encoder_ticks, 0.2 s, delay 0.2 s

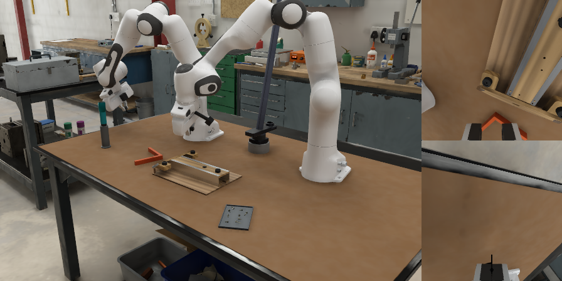R joints -11 25 -54 133 8 53 6, 209 -779 113, -35 22 -91, -92 -25 30, 1. L joints 61 12 -9 130 29 42 -41, 360 -79 169, -23 -18 -96, 91 31 -28, 21. Camera 1456 1134 686, -67 -67 -33, -70 71 -1
1917,2335,1439,3565,2142,2649,2112,1,2744,2184,1946,3525,2377,2526,1587,21

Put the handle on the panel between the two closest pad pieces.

2022,2176,1319,3546,1996,2780,2194,0,2566,2157,1958,3533,2723,2671,1061,15
